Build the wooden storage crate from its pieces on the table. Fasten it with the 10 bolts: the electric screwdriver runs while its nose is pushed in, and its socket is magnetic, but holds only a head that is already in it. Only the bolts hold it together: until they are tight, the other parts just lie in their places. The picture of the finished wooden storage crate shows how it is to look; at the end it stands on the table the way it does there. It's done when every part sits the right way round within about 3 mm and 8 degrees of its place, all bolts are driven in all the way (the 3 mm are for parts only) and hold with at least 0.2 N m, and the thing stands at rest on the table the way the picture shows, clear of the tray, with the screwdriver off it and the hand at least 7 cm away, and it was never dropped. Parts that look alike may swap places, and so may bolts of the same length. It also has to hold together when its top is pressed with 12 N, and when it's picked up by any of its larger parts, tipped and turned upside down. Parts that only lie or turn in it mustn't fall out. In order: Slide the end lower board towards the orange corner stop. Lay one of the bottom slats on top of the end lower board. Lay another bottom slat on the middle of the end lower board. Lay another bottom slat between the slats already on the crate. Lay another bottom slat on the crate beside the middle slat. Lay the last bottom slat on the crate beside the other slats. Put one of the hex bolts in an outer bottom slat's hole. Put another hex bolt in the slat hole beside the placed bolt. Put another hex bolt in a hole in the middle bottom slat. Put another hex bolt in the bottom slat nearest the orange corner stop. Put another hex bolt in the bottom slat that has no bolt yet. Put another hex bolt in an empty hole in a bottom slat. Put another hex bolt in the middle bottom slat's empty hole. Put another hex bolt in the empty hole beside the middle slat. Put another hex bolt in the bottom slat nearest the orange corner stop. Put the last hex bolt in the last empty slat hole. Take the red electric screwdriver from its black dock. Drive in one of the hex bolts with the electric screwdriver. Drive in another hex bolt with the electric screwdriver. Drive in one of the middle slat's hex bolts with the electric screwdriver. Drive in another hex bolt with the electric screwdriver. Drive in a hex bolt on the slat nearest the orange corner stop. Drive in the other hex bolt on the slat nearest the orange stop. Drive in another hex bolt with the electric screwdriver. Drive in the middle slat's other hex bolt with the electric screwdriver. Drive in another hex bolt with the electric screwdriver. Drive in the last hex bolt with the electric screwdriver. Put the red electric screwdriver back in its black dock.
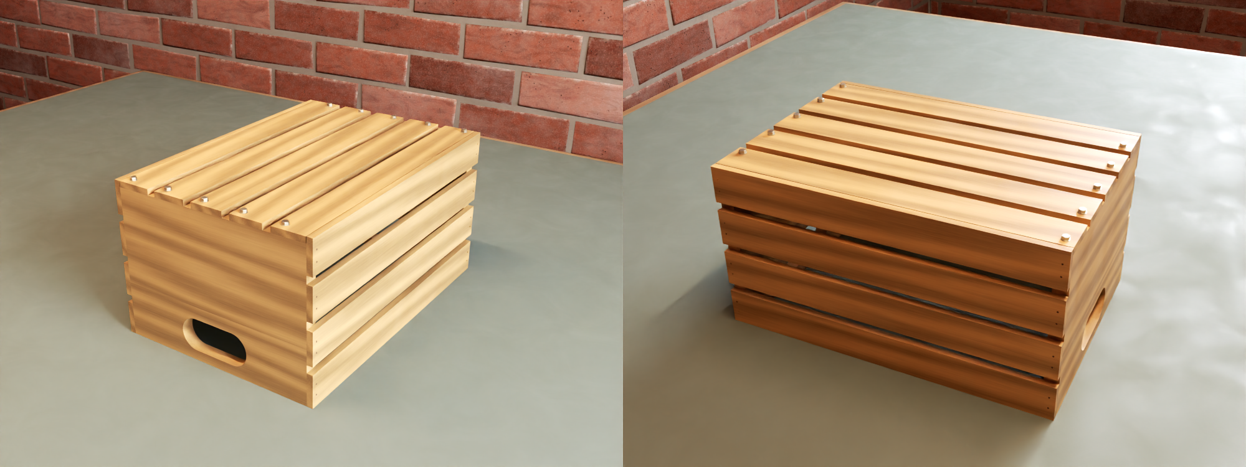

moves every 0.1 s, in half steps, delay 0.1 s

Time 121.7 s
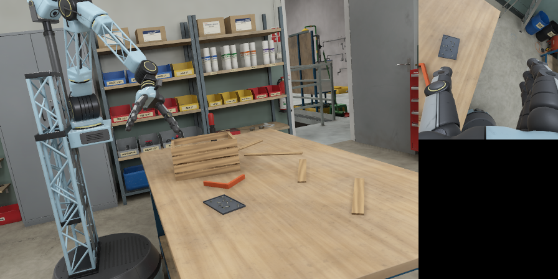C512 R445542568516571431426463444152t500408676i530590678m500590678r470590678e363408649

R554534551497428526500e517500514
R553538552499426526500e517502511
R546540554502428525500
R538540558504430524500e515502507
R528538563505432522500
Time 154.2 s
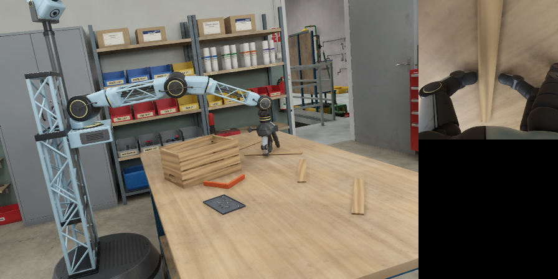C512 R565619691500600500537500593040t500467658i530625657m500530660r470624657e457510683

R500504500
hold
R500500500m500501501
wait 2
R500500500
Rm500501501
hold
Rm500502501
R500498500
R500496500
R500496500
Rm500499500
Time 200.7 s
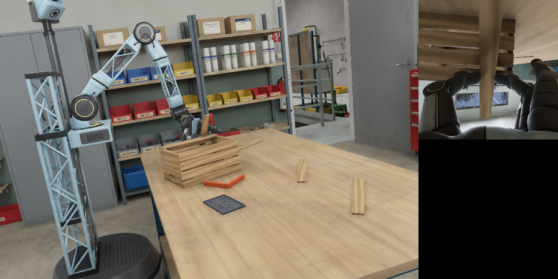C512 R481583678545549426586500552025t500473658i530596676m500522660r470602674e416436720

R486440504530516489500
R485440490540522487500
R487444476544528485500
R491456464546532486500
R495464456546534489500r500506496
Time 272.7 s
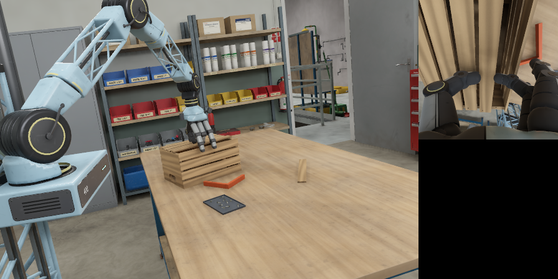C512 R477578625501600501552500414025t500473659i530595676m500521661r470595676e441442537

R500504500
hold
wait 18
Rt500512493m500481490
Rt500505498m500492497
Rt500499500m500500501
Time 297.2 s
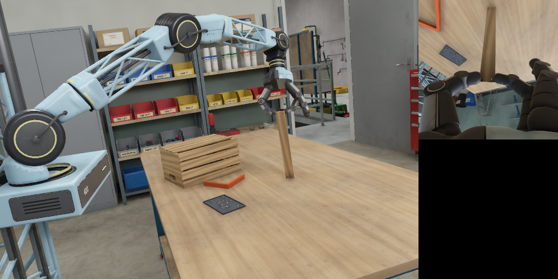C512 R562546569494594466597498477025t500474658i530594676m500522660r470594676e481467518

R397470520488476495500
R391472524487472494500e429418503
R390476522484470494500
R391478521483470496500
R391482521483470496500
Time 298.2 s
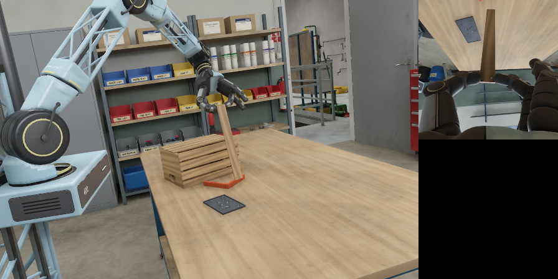C512 R502535580528577443594491533025t500474658i530594676m500522660r470594676e441432524

R390504522473474501500
R398514522475478502500
R406522518477480502500
R432532513484488500500e485518534
R460536508
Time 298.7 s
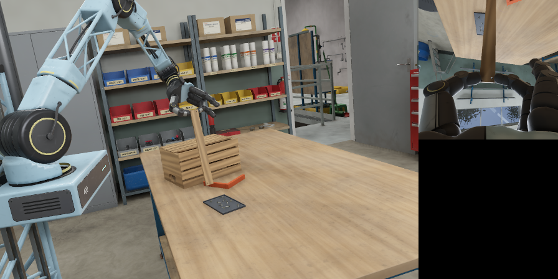C512 R477539585540564435585499552024t500474658i530594676m500522660r470594676e431433533

R485526503
R494510500
hold
hold
hold
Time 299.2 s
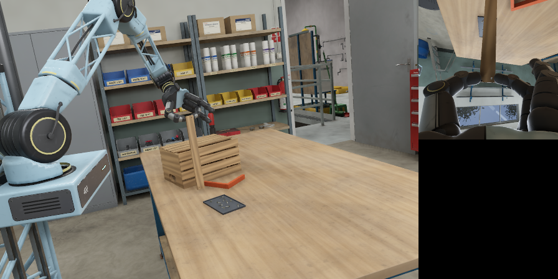C512 R475543586540564434586500552024t500474658i530594676m500522660r470594676e431435535

hold
hold
hold
R497502503
R490510515494500498500
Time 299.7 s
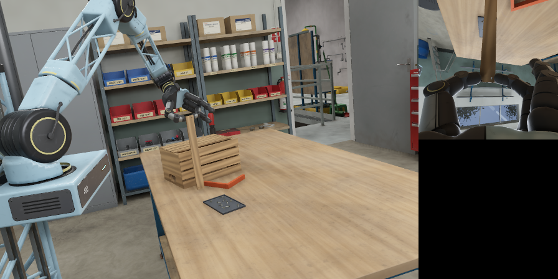C512 R475543586540564434586500551024t500474658i530594676m500522660r470594676e432435535

R480518530488500493500
R473522545481500489500
R468520551478498486500
R468520554478498486500
R467522555478500486500e445578582
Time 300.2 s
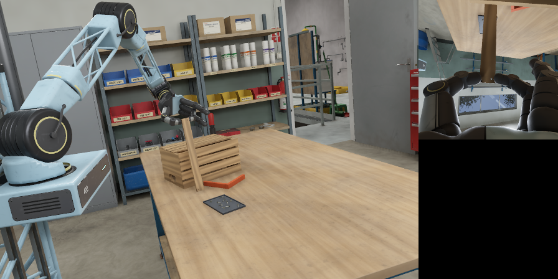C512 R468547597545549425586500552024t500474658i530594676m500522660r470594676e427450552

R468526554478500486500e422580583
R468526551478498486500t500505498e417582577
R475522542481498489500e430574561
R483516530486498491500e446558543
R491508514
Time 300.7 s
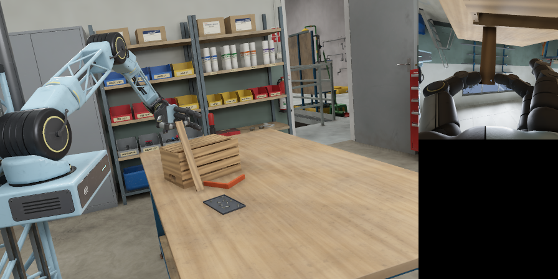C512 R461552609549531418586500551025t500473658i530594676m500522660r470594676e409469569

R499502502497498497500
R503500497
R500500500500500500500
hold
hold
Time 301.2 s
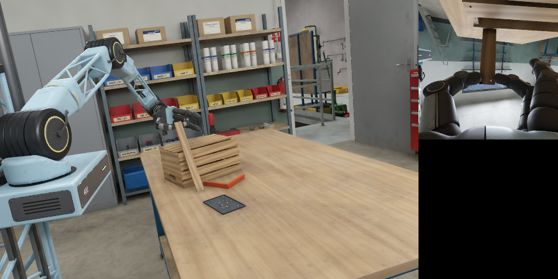C512 R460552610549529418586500552025t500473658i530594676m500522660r470594676e408471570

R501500498t500503499m500496498
Rt500500501m500499500
Rt500499500m500501500
hold
Rt500498500m500502500
Rt500498500m500502500
Rt500495500i500502499m500506500r500502499
Rt500493500i500515492m500508500r500515492
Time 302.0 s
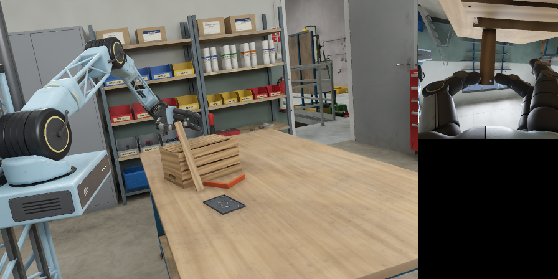C512 R460553610549529418586500552029t500472658i530594676m500524660r470594676e408471570

Rt500495500i500517491r500520489
Ri500517490r500517490
Ri500515490r500514490
Ri500513490r500512491
Rt500501500i500510492
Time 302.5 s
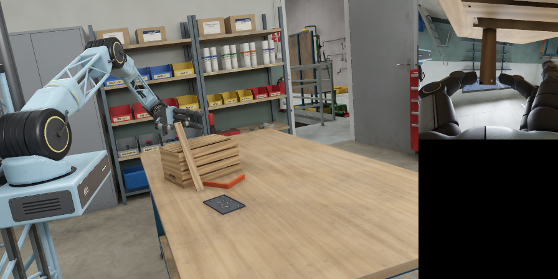C512 R460553610550529418586500552041t500466658i530617664m500531660r470616663e408471570

Rt500501500r500506495
hold
hold
Ri500501499
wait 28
R500498500
R493486512502500501500e482496503
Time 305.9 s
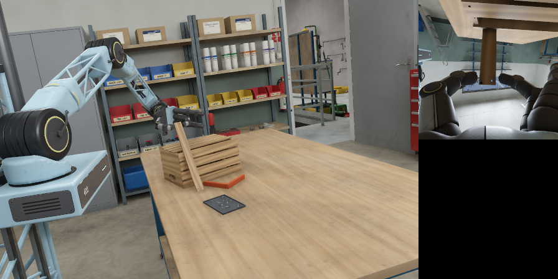C512 R460553610550529418586500552041t500467658i530625657m500531660r470624657e408471570

R485468527507500504500e465494504
R481452544514500509500e456490502
R485440555519500511500
R499434564531500519500
R515440563543500526500
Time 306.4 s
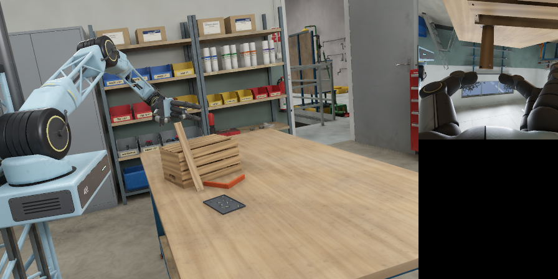C512 R457542621547542422586500552041t500467658i530625657m500531660r470624657e402467569

R535456548551500530500
R548476530552500531500
R556494511554500532500
R558506499555500531500
R554516485557500532500
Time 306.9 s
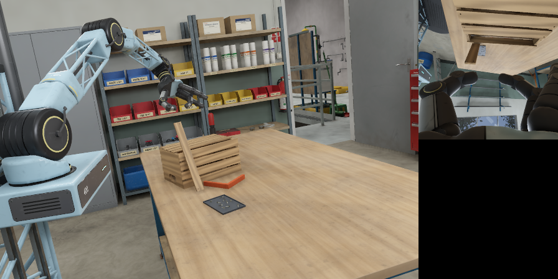C512 R466536631532578446585501552041t500467658i530625657m500531660r470624657e414454559

R549526476555500533500
R542532462555502533500e553414393
R534538456554502532500e532424399
R527542449552502531500e520434407
R523546444552502531500e521446416
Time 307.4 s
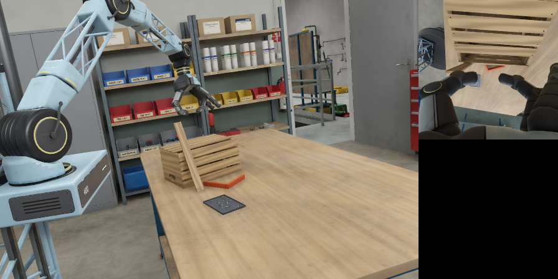C512 R477545624503600494585501552041t500467658i530625657m500531660r470624657e428430530

R516548440549502528500e527458424
R509546440546502526500e535470430
R503544440542502525500e543482437
R499546442539502525500e549492445
R494546442538500524500e555502450
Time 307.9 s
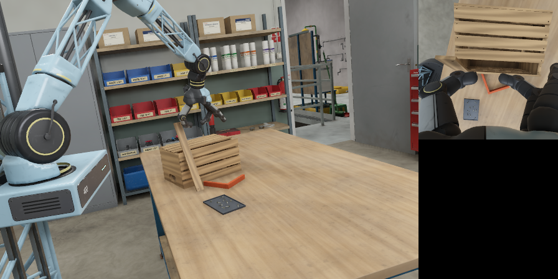C512 R480557611480592533585500552041t500467658i530625657m500531660r470624657e437423514

R491548443538500524500e560510456
R487548444538502524500e564520465
R483550446539502525500e566530474
R478552448539500525500e573542485
R476552457539500525500
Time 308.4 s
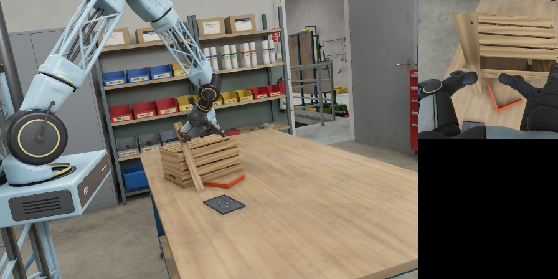C512 R476568598463570561585500552041t500467658i530625657m500531660r470624657e453429506

R474550468538500524500
R477540484532502521500
R481528497524502515500
hold
hold
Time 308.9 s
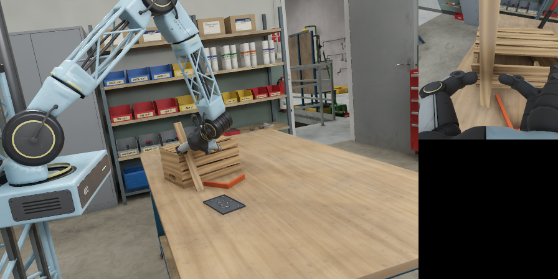C512 R471578593454544577586499551041t500467658i530625657m500531660r470624657e471442503

hold
hold
hold
hold
hold
hold
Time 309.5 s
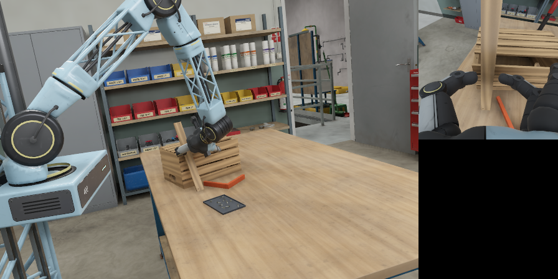C512 R471578593454544577586500551041t500467658i530625657m500531660r470624657e471442502

hold
hold
hold
R500500500
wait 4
R499500502
R494504508502500501500
R488510514503498503500
R489512517e507516516
R489512517503500503500
R491508514
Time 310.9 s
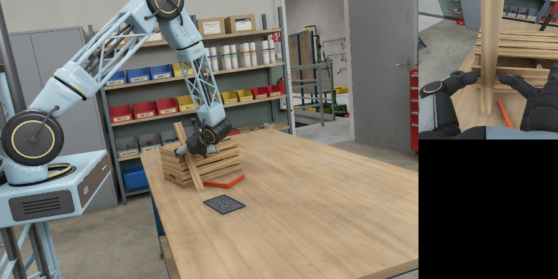C512 R469580596453542577585500552041t500467658i530625657m500531660r470624657e472445504

R495506509
hold
R499500502
hold
hold
hold
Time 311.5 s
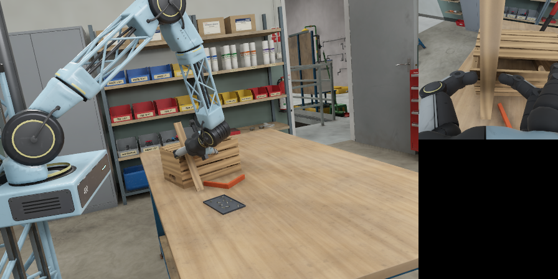C512 R467581598453541578586500552041t500467658i530625657m500531660r470624657e473446506

Rt500503500m500497500
Rt500506500m500495500
Rm500495500
Rm500495500
Rt500503500m500495500
Rm500495500
Rt500503500m500495500
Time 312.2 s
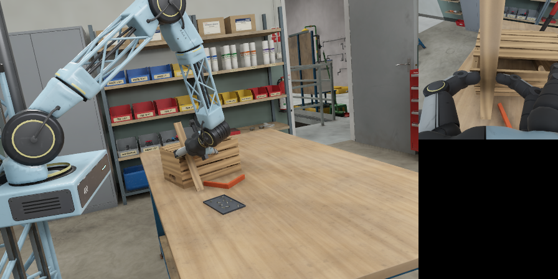C512 R467581598453541578586500552028t500473658i530625657m500524660r470624657e473446506

Rt500503500m500495500
Rt500502499i500499501m500495498r500499501
Rt500502498i500495504m500494497r500496504
Rt500505497i500493506m500491496r500495505
Ri500492506m500491496r500493506
Rt500506497i500493505r500494505
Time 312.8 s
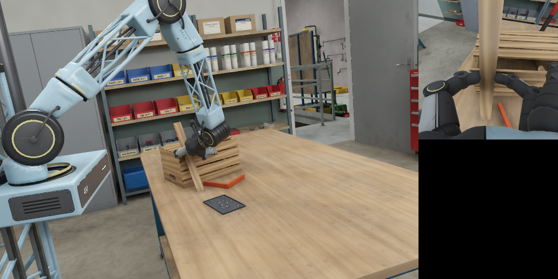C512 R467581598453541578586500552025t500473658i530618662m500522661r470620661e473446506

Ri500493505m500490495
Rt500507497i500495504m500489495r500495503
Ri500495504m500488495r500496503
Rt500508496i500494504m500487494r500495503
Ri500494504r500494504
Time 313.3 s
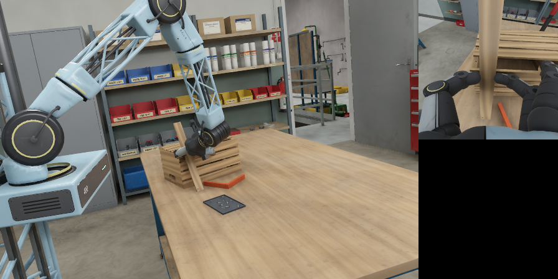C512 R467581598453541578586500552025t500473658i530610668m500522661r470613666e473446506

Rt500509496i500494503m500486493
R503490497495502503500i500495503m500485493r500494504
R509476492485506506500t500510495i500496502m500484492r500494503
R515464494475512508500i500496502r500495503
R518460500467516511500t500511494i500496502m500483491r500495502
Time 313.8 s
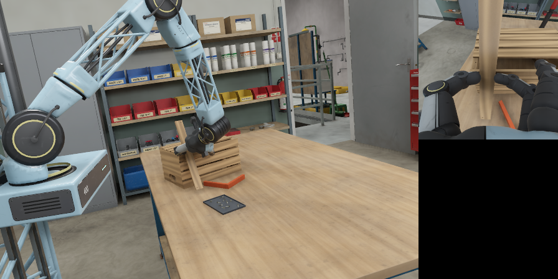C512 R469577597455547576588509547025t500473659i530602672m500522661r470604672e468440505

R520464507461518512500i500496502r500495503
R522468514458520512500t500512494i500496502m500482490r500495503
R523472519458524512500i500496502m500481490r500495502e430462527
R523476522460526511500i500496502
R522478524460526508500r500497501
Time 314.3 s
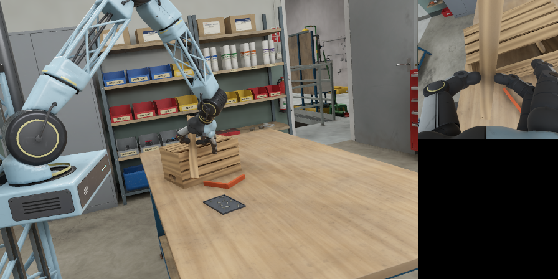C512 R475570600461566565592531524025t500473659i530597675m500522661r470597675e454431508

R523482525461528506500
R521484528462530505500r500499501
R520490530461532503500
R518492531461534503500
R520494532462536502500i500499500
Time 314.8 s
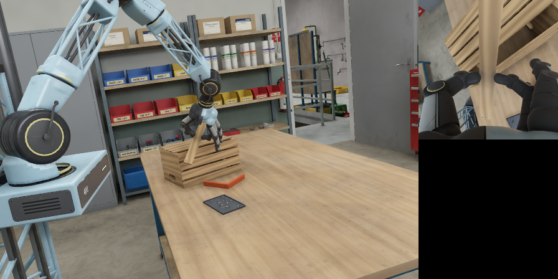C512 R481566607473585545590539481025t500473659i530595676m500521661r470595676e437427521

R520498532462538499500
R519502534463540498500e438526574
R519506537463540495500
R517512535464542493500
R519518534465544492500
